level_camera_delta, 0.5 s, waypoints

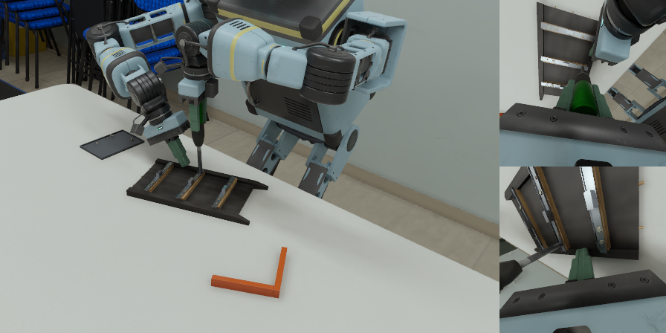R -117 671 1168, 50 84 -20, -79 54 29, 0. L -80 536 1123, 4 100 7, 30 -8 95, 31. Base. Camera 1461, 4 50 87, 100 -8 0

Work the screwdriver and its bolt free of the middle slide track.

R500518500501500502500 L503495508495499501491 B500500500
